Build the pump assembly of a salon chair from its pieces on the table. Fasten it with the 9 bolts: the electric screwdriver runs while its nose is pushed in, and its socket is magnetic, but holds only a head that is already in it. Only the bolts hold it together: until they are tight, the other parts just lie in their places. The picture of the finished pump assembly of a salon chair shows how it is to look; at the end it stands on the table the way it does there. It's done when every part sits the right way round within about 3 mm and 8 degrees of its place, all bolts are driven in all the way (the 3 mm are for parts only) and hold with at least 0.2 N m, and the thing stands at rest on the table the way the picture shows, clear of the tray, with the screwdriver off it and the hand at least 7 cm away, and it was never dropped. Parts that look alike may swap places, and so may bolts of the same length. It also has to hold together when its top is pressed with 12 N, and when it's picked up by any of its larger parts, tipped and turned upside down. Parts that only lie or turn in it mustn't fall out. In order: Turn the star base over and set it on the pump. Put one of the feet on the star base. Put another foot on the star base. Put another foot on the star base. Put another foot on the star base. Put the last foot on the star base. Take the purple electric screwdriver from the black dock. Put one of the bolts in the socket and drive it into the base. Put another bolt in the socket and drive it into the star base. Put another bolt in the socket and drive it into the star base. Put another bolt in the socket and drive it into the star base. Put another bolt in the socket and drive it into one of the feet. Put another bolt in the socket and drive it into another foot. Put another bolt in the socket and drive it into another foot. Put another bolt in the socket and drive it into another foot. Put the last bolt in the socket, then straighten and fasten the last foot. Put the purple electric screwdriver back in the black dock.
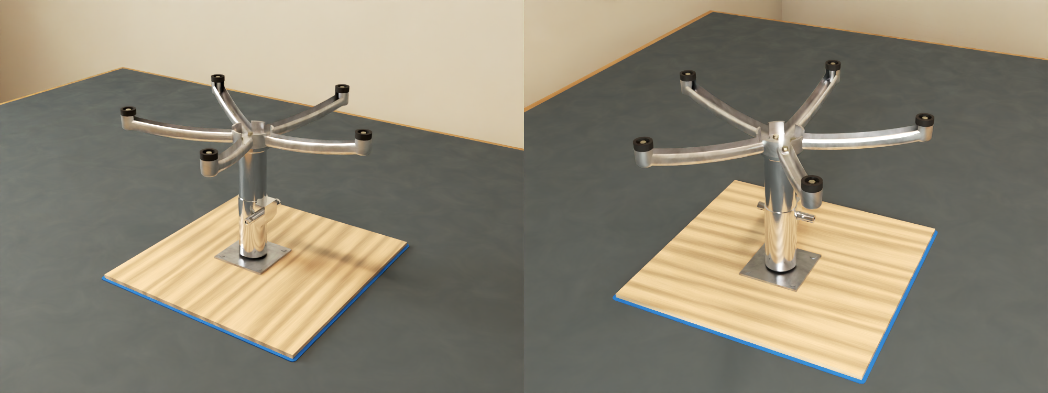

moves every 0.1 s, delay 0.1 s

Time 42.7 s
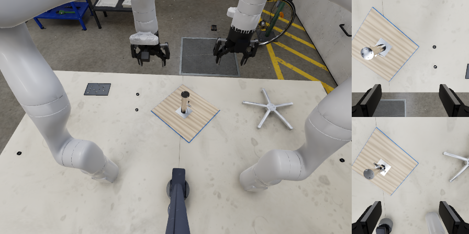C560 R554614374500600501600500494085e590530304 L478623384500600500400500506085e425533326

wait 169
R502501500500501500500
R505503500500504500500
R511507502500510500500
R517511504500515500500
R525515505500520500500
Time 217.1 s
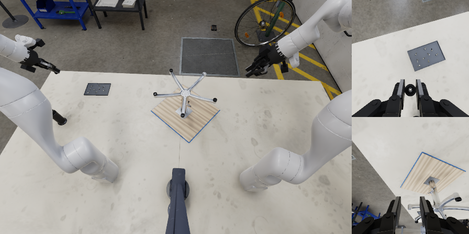C560 R584636387454587516468500405030e601531306 L352649408521591536592494462017e391541334

L547491526500506501500e523497507
L550493525500507501500
L549492522500506501500
L550493520500506500500
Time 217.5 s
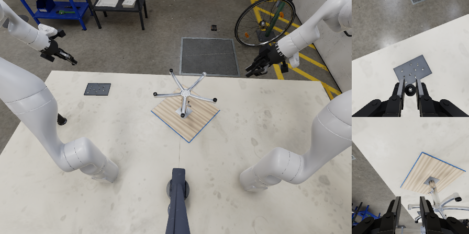C560 R584636387454587516468500405030e601531306 L373645419523591533588495453017e400539337

L551493519501506500500
L552495516501506501500
L551495514501506501500
L552495512500507500500
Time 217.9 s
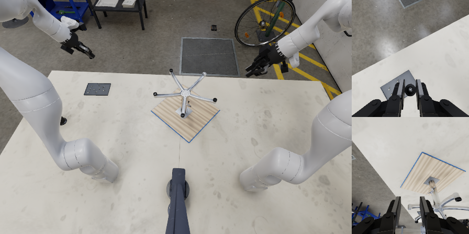C560 R584636387454587516468500405030e601531306 L395642427525591532584496445017e408538337

L552496511500507500500
L554496509501506501500
L555496506501506500500
L554495503501506500500
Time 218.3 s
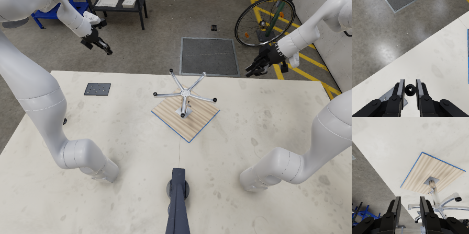C560 R584636387454587516468500405030e601531306 L418640431528591530578496437017e415538337

L554497501502506500500
L555497499502506500500
L554498496501506500500e519499497
L553498494501506500500
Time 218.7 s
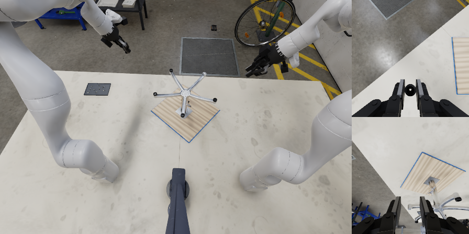C560 R584636387454587516468500405030e601531306 L441639432531591529572498431017e422537336

L553499492501506500500
L553499489502506499500
L553499485502506499500
L551499483502506499500
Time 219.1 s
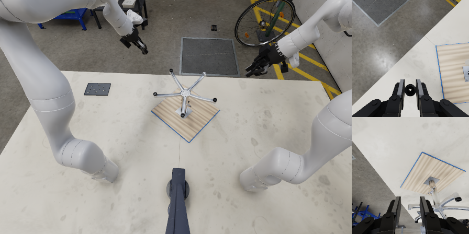C560 R584636387454587516468500405030e601531306 L464638428534590527565498424017e429536334

L551499480501506499500
L549500477501506499500
L548501474502507498500
L545500471502507498500
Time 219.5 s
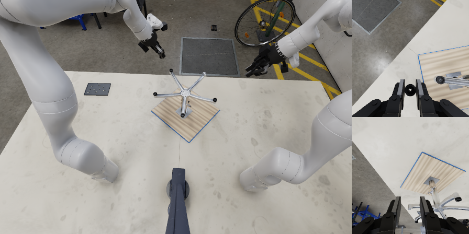C560 R584636387454587516468500405030e601531306 L486638419537589526558499419017e434535330

L543500468501506498500
L543500467501506498500
L542502469501506498500
L543503475501505498500
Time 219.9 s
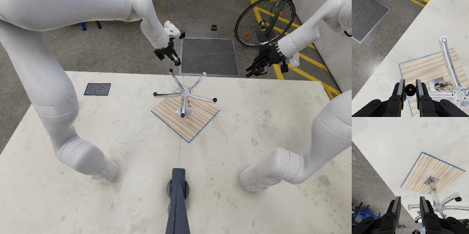C560 R584636387454587516468500405030e601531306 L505639406542588524550499413017e437534325

L544507485501503499500e521505502
L544511495500502499500
L539514503
L531513508501501499500
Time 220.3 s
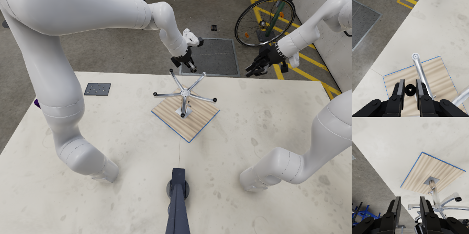C560 R584636387454587516468500405030e601531306 L524641398545587522545499411017e445536326

L521512506
L512508504
L505504502
hold
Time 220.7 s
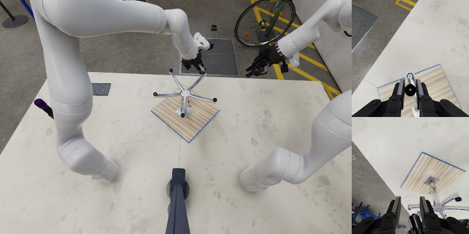C560 R584636387454587516468500405030e601531306 L534646401545586522544500410017e452540331

hold
hold
hold
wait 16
L502500501
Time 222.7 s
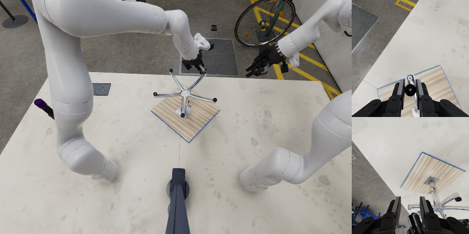C560 R584636387454587516468500405030e601531306 L534647401546586522544500410017e452540332

L503500502
L506502503
L507503504
L508503504
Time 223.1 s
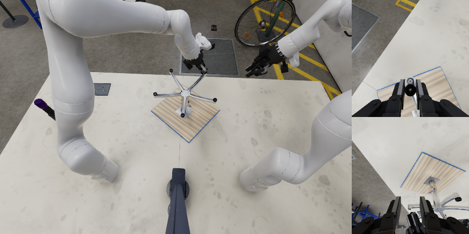C560 R584636387454587516468500405030e601531306 L536647402546586522544500410017e453541332

L506504503
L504504502
L502503501500500500500
L501502501
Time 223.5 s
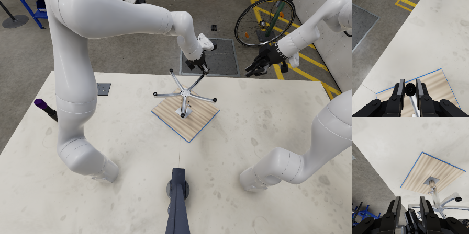C560 R584636387454587516468500405030e601531306 L538649403546586522544500410017e456542334

hold
hold
hold
hold
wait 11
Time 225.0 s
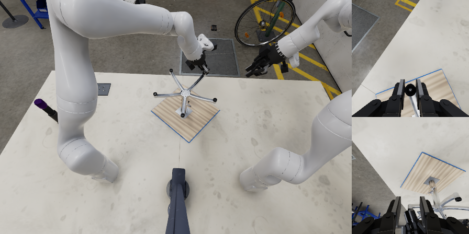C560 R584636387454587516468500405030e601531306 L538649403545586522544500410017e456543334

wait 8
L500500500500500500514
L500500500500500500513
hold
hold
hold
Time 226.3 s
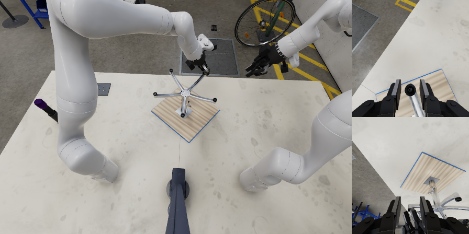C560 R584636387454587516468500405030e601531306 L538649403545586522544500410031e456543334

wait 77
R497497502501498499500 L500497500
R493494504502494498500 L498494501
R486489506503489497500 L493489505499500501500
R481486509503484495500 L486488510
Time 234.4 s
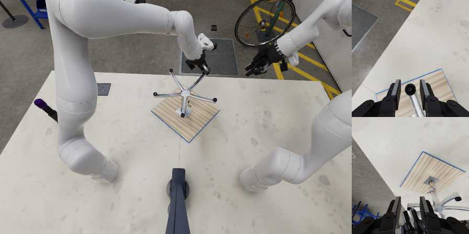C560 R583635387454588515472502404030e600531306 L538648403546586522544500410030e456542334

R474483512505480493500 L476486516498499502500
R469483514506477492503 L468486520497499502500
R466483514506475492500 L460488523497499502500
R464484512506475492507 L455491524497499503500
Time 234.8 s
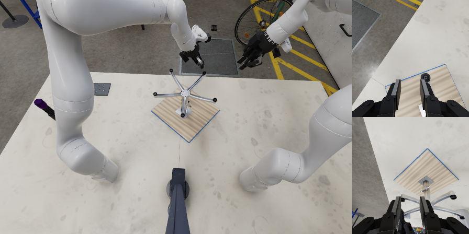C560 R572628392459591509500510401030e598532310 L528642409543588520545498411030e451541335

R462485511507475492500 L453494522496499503500e487501510
R461486510507475492504 L452495521496499503500
R460487509507475493500 L451496519496499502500
R458488507507476493503 L451496517496499501505
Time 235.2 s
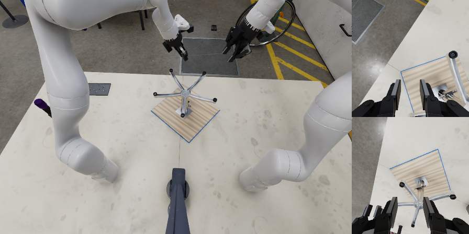C560 R556621397468595504539517409041e594534317 L508639419539591517547496412030e444541339

R456489505508476492500 L450496515495499501500
R454488504508475493504 L449497513495499500504
R453489502508476493500 L449498510496499500500
R453489500508477493503 L449498509496498500500
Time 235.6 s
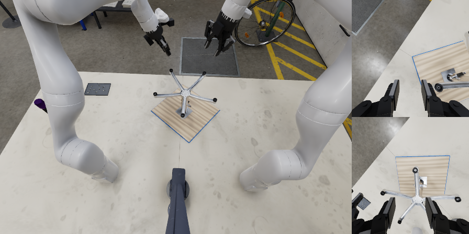C560 R537616400477597505571520432048e587536324 L487637426538592511548491413036e436542344

R450488497509477493500 L449498506496499499500
R452489496509478494504 L447498504496499498503
R451490493509478494500 L448498501496499498500
R453489491509479494500 L449497499496499497505
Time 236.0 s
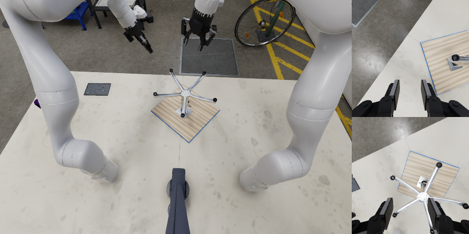C560 R517611399484598510591518463055e577539328 L464636429539592507550486414034e426543347

R451489488508480495500 L448498497497499497500
R452489487508481495503 L447498495497499496503e478503503
R453492485509481495500 L449496493497499496500
R454492482509482495500 L447497492498498496500
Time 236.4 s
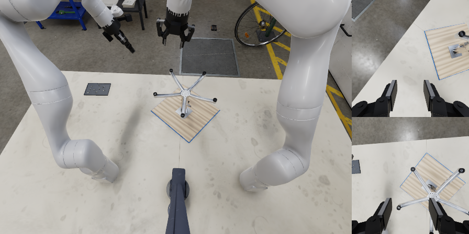C560 R496607395488598518599513494058e564542330 L442635428543590504550480416042e416544349

R454492480509482496500 L449498489499498495500
R455494480508483496500 L450499487499498494504
R460496481507485497500 L451497486499499493500
R466501483506487497500 L450496485500499493500
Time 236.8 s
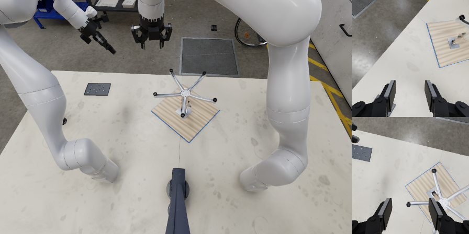C560 R476603387489596527597505522058e552544328 L420634424550587504551474418046e404545348

R476502489505491498500 L450497482501498493500
R484503492503494499500 L452497481501498493504
R493502497 L453498479502498493500
R497501499501499501500 L454498477503497493500
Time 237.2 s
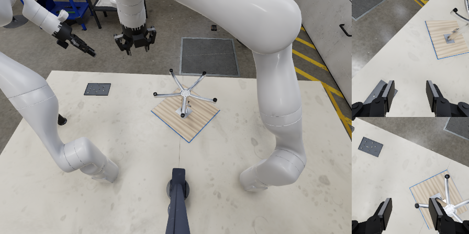C560 R465604382488594532593500536058e545546325 L398632417558581506550470419050e391547346

L454498475504497493500
L456499474504497492504
L456500472505497492500
L458500470506496493500
